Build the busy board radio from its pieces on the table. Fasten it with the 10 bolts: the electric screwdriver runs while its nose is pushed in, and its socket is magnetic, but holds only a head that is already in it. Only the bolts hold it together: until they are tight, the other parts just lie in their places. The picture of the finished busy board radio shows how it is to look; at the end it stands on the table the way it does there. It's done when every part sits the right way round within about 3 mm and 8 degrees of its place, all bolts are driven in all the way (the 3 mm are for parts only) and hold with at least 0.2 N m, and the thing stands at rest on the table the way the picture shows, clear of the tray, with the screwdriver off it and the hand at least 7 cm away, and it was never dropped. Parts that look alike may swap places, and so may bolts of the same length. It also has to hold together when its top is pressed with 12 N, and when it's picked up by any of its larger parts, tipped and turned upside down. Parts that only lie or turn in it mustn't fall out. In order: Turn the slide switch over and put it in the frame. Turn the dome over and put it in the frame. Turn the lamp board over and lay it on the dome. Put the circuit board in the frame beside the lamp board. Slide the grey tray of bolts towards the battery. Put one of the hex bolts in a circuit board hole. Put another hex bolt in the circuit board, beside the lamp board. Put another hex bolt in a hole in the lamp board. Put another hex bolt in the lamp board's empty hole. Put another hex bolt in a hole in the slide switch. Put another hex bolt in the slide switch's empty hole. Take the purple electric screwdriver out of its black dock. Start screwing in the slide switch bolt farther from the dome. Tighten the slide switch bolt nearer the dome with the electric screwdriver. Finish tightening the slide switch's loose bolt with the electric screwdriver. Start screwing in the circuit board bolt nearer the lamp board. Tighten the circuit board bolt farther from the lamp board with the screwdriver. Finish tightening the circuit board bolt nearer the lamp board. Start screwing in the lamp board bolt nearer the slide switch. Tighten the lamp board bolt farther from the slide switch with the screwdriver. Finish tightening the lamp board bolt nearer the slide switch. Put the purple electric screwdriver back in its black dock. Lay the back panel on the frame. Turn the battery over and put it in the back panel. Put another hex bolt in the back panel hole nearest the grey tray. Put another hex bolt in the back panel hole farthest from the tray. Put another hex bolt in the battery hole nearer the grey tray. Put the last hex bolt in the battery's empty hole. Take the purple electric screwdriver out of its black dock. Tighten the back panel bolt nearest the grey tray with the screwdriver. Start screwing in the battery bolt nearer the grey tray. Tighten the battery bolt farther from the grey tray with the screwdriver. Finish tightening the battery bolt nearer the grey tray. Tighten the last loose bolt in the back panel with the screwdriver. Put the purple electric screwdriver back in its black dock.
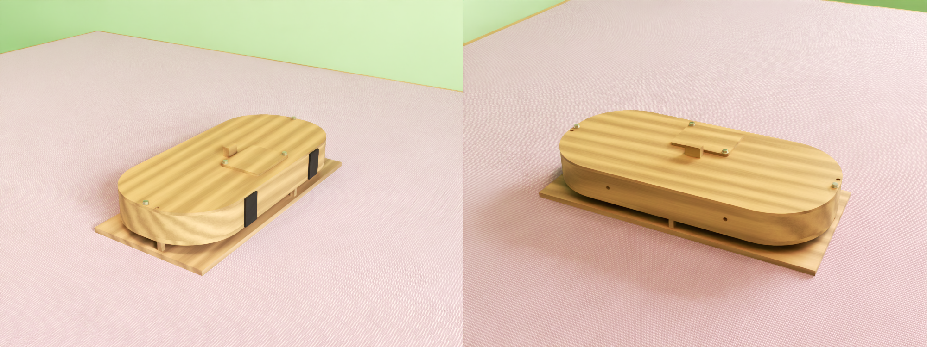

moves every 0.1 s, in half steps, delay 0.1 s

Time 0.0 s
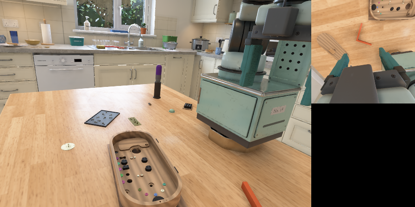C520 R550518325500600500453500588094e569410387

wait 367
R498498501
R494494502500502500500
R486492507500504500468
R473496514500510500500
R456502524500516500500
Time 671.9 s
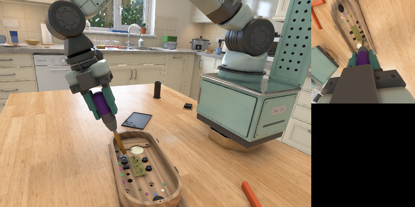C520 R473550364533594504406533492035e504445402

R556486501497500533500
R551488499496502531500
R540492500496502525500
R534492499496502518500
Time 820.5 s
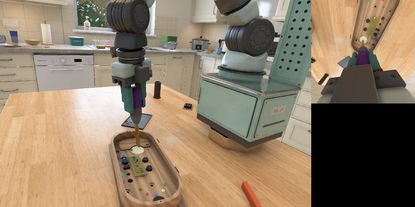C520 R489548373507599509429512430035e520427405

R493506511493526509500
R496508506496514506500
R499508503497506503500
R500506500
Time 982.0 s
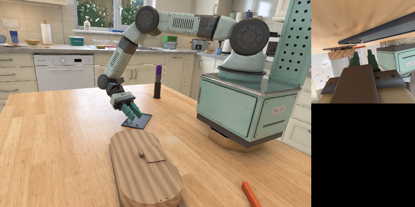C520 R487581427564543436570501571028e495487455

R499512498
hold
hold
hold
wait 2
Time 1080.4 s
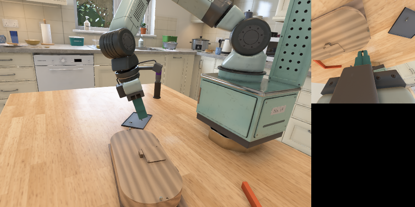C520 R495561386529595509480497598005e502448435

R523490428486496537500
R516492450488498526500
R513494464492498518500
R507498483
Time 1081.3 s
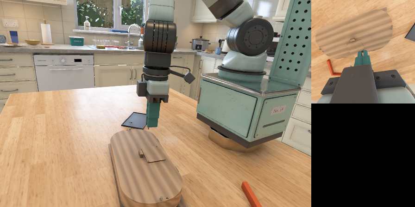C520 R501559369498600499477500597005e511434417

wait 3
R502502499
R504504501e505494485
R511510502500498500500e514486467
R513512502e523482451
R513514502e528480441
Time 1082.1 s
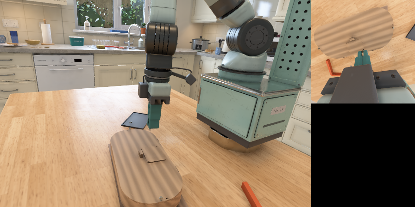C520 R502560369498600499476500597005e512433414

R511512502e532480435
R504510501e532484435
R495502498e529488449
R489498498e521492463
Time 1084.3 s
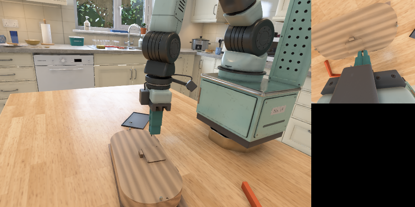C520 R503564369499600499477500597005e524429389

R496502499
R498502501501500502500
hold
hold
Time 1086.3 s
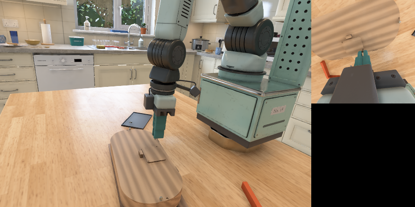C520 R507568370498600500477500597005e525431384

R509520501
R502516499
R500510500
hold
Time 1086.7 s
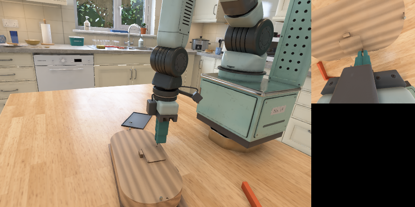C520 R508572370498600500477500597005e524433381

R500502500
hold
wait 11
R500504500
R500510500
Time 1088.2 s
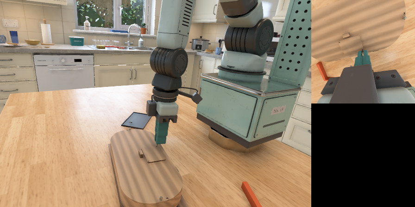C520 R508573370498600500477500597005e523434381

R500510500
hold
hold
hold
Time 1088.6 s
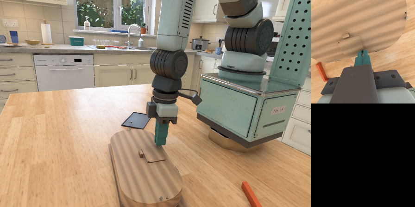C520 R508574370498600500477500597005e523435380

hold
hold
R498502501
R497502499499500503500
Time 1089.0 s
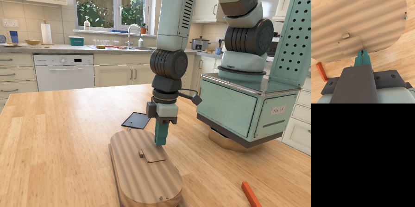C520 R508574370498600500477500597005e523435380

R500504500497500510500
R503504501495500521500
R503502501493500528500
R502502499491500529500
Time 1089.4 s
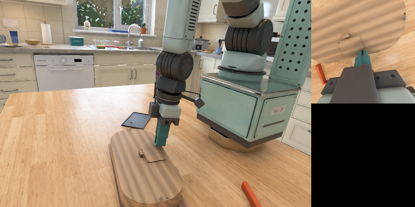C520 R508574370488599497477500597005e525435376

R501504502496500518500
hold
R500504500
hold
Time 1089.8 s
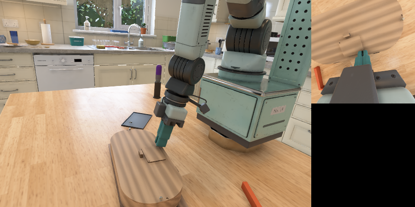C520 R508575371477597494477500597005e531437368

R500504500
hold
R500504500
hold
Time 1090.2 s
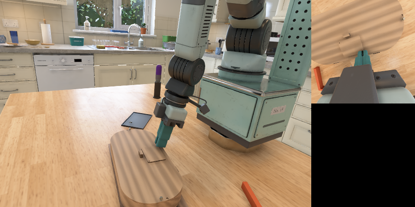C520 R508575371477597494477500597005e531437367

hold
hold
R500502500
hold
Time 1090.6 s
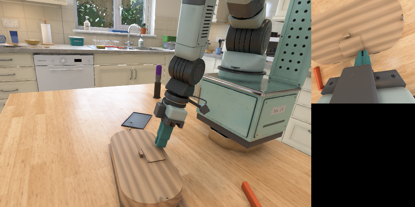C520 R508575371477597494477500597005e531438367

hold
R500504500
R502504499
hold
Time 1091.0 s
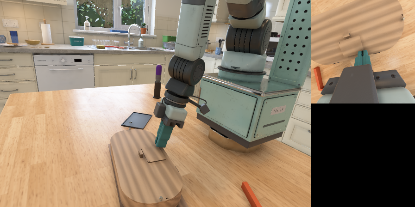C520 R508575371477597494477500597005e531437367

R503502501
hold
R501502502500500500500
R499504503
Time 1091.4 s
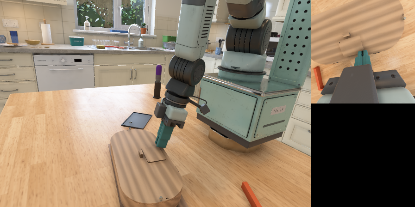C520 R508576371477597494477500597005e531438367

R499504503500500500500
hold
hold
R498502501
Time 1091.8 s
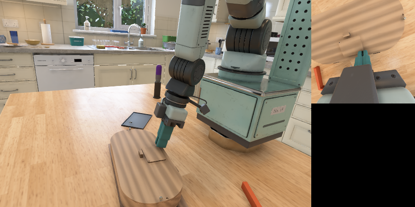C520 R508576371477597494476501597005e531438367

hold
hold
hold
hold
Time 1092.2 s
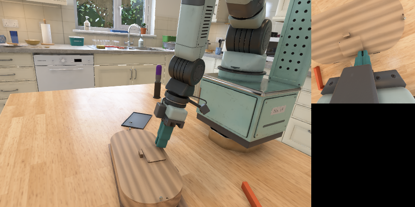C520 R508576371477597494476501597005e531438368

hold
hold
Re469498532
hold
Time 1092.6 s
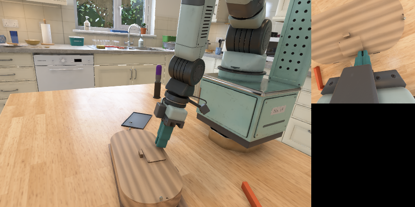C520 R508576371477597494476500597005e531438368

hold
hold
R500502500
hold
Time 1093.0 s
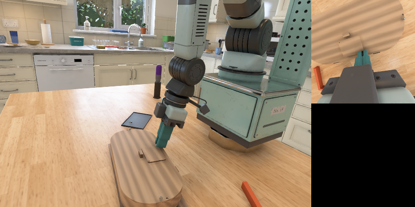C520 R508576371477597494476501597005e527437372

hold
hold
hold
hold
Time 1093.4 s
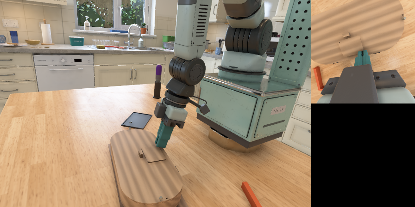C520 R508576371477597494476500597005e527437372

hold
hold
hold
hold
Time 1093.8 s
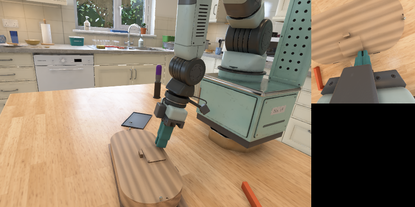C520 R508576371477597494476500597005e527437372

hold
hold
hold
hold
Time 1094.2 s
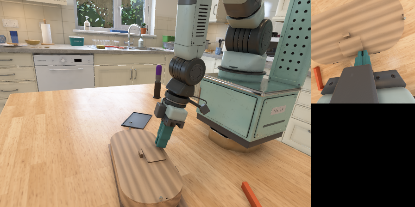C520 R508576371477597494476500597005e527437372

hold
hold
hold
hold
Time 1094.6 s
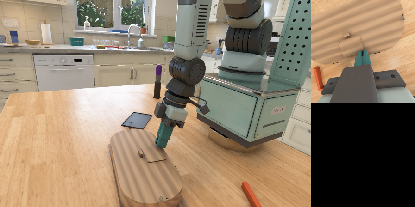C520 R508576371477597494476500597005e527437372

hold
hold
hold
hold
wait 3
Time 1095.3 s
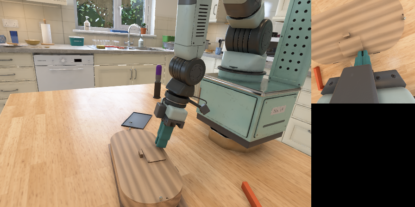C520 R508576371477597494476500597005e527437372

hold
hold
hold
hold
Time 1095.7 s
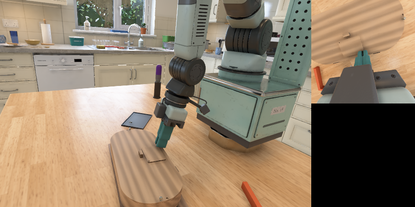C520 R508576371477597494476500597005e527437372

hold
hold
hold
hold
hold
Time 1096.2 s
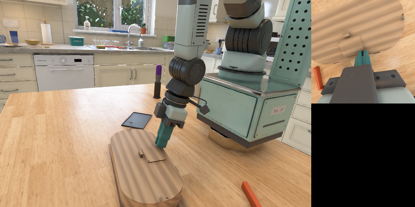C520 R508576371477597494476500597005e527437372

hold
hold
hold
hold
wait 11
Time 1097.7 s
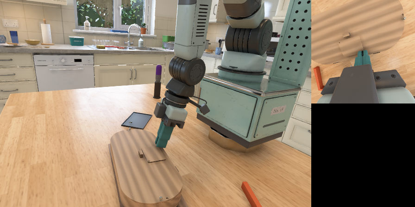C520 R508576371477597494476500597005e527437372

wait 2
R500502500500500500507
hold
R500500500500500500514
R501500502500500500503
R500500500500500500497
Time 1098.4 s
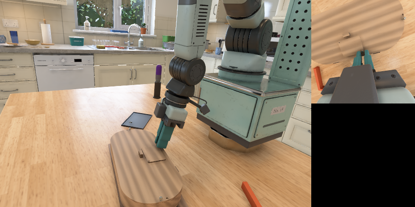C520 R508576371477597494476500597019e527437372

hold
R500500500500500500497
R500500500500500500497
hold
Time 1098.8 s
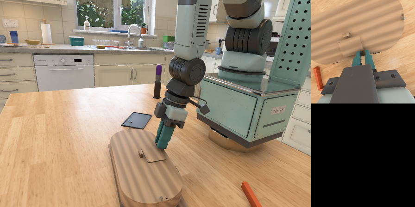C520 R508576371477597494476500597016e527437372

hold
hold
R500498500500500500497
R498496501
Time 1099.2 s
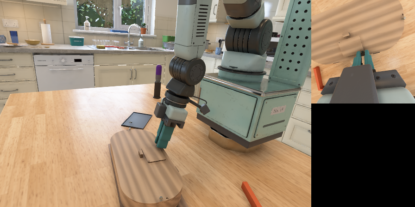C520 R508576371477597494476500597013e527437372

hold
R500498500
R500496500
R501488502
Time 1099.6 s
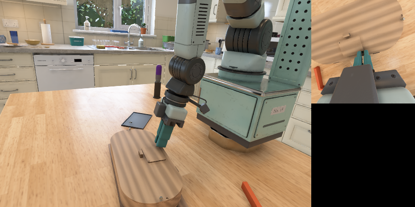C520 R508575371477597494476500597009e527437372

R498474507
R495464517501504497527
R488464532503508497500
R480470550502512495500
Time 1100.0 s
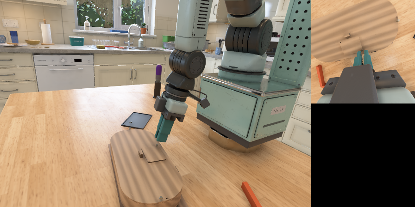C520 R508570372477597494477500597009e530432375

R469478568504518494500
R462488584504524492500
R458498591503526490500
R454504597503526490500
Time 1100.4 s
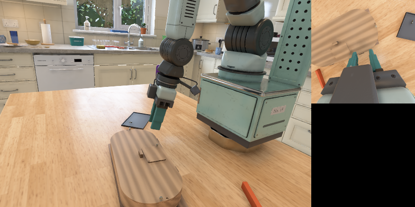C520 R502566386481598499490499599036e527427387

R455504599502526489500
R457504594500526489500
R456510596499526490500
R454514597499526490500
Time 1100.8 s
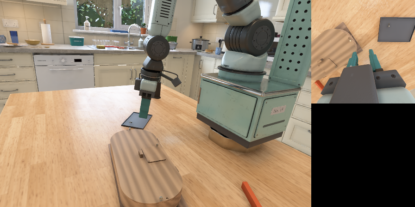C520 R493566406489599503508498600036e518428404

R457518594497524491500
R461522588495524491500
R469528573495520493500
R474534552496514495500
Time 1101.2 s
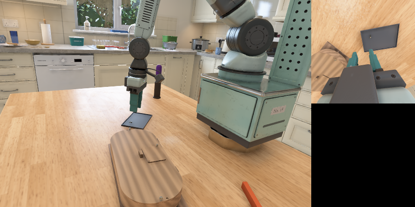C520 R484570425497600501526499597036e511434422

R482542534499510496500
R490548520499506498500
R496546508
R501540502
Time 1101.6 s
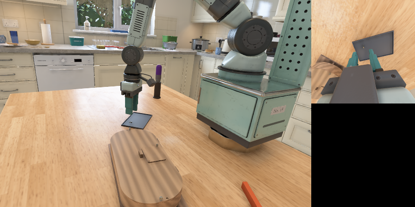C520 R480578433500600500534500594036e505442430

R500528500
R501518502
hold
hold
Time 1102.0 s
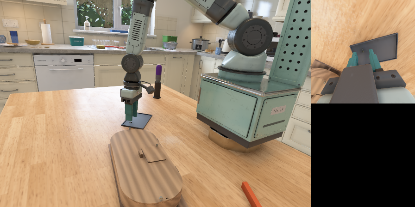C520 R480585434500600500534500594036e502447431

hold
hold
hold
hold
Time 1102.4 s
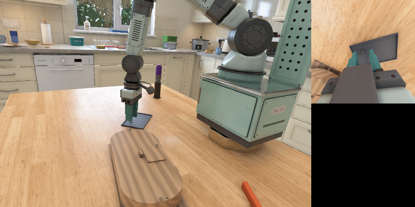C520 R480585434500600500534500594036e502447431

hold
hold
hold
hold
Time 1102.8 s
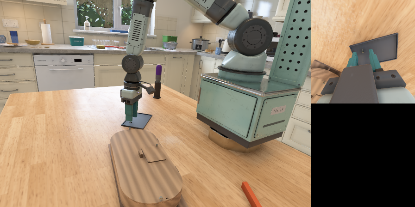C520 R480585434500600500534500594036e502447431

hold
hold
hold
hold
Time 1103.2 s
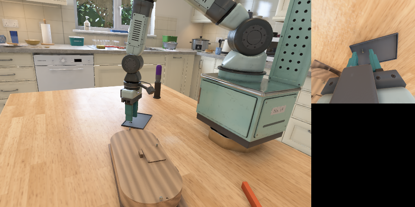C520 R480585434500600500534500594036e502447431

hold
hold
hold
hold
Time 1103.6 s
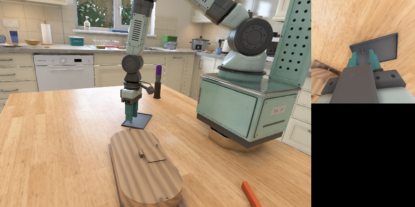C520 R480585434500600500534500594036e502447431

hold
hold
hold
R500500500500500500497
